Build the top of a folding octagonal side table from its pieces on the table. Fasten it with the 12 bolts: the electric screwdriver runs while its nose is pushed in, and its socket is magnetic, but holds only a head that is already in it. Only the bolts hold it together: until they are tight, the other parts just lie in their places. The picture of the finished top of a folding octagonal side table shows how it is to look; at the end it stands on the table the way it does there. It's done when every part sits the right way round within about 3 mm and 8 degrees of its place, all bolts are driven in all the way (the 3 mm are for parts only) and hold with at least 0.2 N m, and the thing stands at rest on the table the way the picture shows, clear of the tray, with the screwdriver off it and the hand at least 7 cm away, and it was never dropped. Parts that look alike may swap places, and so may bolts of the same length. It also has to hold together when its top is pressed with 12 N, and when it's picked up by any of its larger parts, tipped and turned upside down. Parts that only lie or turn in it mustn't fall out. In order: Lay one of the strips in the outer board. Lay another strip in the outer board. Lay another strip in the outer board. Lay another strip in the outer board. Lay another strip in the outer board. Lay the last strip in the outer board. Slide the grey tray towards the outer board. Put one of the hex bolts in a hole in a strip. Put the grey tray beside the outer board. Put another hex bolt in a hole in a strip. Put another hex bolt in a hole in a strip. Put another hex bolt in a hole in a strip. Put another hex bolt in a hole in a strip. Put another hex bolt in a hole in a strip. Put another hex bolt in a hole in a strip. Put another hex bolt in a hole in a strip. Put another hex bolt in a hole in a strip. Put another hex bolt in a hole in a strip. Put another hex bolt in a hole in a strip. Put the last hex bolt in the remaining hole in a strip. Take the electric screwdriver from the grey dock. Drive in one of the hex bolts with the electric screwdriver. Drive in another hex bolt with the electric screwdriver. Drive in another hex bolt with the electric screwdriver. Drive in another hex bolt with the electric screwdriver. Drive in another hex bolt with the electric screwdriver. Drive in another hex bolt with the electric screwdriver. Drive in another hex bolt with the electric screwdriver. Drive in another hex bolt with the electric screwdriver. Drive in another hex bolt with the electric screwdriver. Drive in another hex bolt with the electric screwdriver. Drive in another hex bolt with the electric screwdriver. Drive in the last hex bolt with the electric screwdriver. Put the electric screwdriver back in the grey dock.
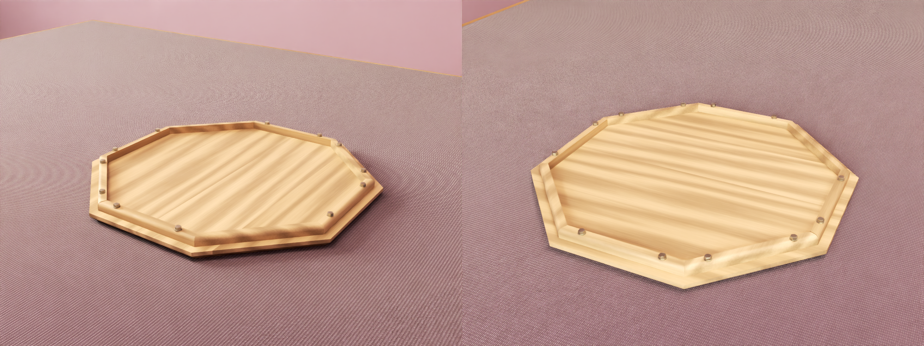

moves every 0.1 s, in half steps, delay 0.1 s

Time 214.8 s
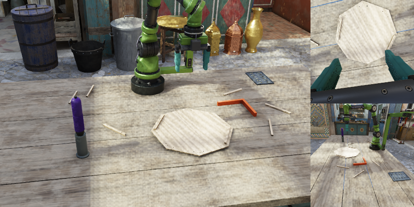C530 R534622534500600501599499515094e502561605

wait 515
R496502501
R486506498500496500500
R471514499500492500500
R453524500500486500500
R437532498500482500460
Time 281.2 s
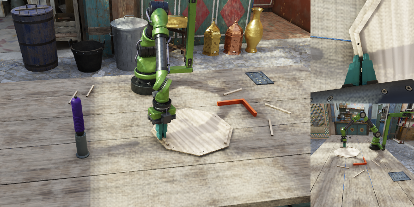C530 R507685516500600501589500545008e503578575

R500504502
R500504502
R500504502
R500506502
hold
hold
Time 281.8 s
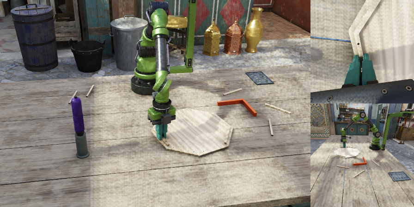C530 R507686516500600501590500545008e503578575

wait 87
R500504502500500500514
hold
hold
hold
hold
R500492500
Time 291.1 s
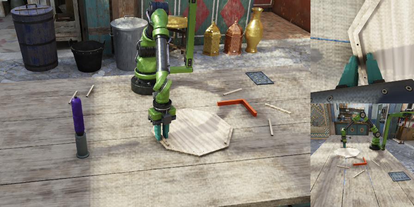C530 R507686516500600501590500545022e504578575

R502478500
R512464500500502500500
R525458502498504500500
R548462508496508499500
R569470515494512499504
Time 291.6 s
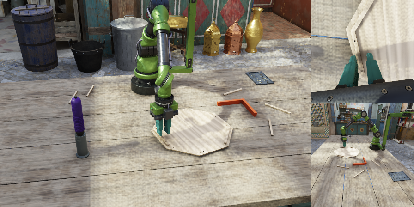C530 R510680516500600500590500543022e504576579

R586476518492514499500
R592478519492514499500
R595480521491514497500
R595484521491516497500
R595486521492516499500
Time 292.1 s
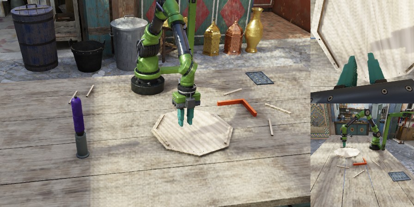C530 R533673521500600493595502531026e513572587

R595486521492516499500
R597490522491516497500
R597494522491516497500
R597496524492516499500e555516525
R597496524490516500500
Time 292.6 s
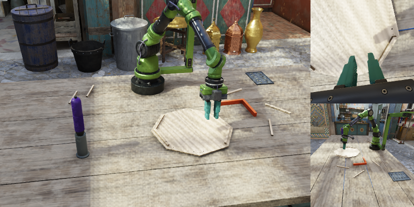C530 R559670527500599485599503516026e525573594

R599500522489516498500
R599502520491516497500
R599506520492514499500
R597510522492514499500e550540508
R597514520489516498500e544546497
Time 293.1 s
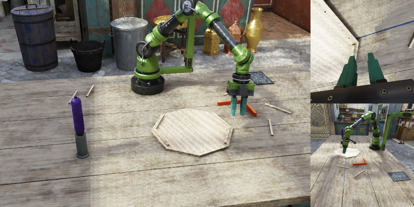C530 R586670534497597477600503501026e540581599

R598516518489516498500e543554493
R596520518491514497500e545564489
R590522519491514497500e545570489
R578524519491514497500
R564524518494510499500e536570496
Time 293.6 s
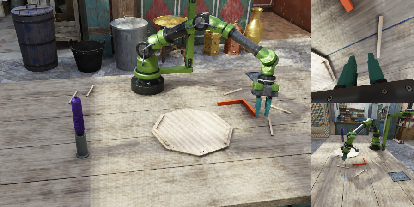C530 R612675539494595469599502487026e553597597

R542528511496506499500
R523532502498504498500
R510530500
R504522499
R500512500
